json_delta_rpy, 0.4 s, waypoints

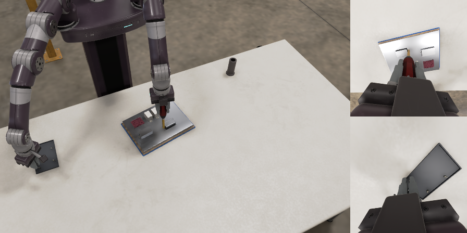R 489 -502 33, -6 -6 -100, -75 66 0, 8. L 536 71 165, 2 1 -100, -25 -97 -2, 30. Base. Camera 1300 -242 1193, -55 27 -79, 42 91 2

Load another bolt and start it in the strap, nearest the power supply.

{"right": {"position": {"x": 0.0, "y": -0.1, "z": -0.1}, "rotation": {"roll": -0.1, "pitch": -0.1, "yaw": 0.1}, "grip": 0.09}, "left": {"position": {"x": -2.6, "y": 0.9, "z": 0.1}, "rotation": {"roll": -0.2, "pitch": 0.3, "yaw": 0.4}, "grip": 0.00}, "base": {"forward": -0.1, "left": 0.0, "turn_left": 0.0}}
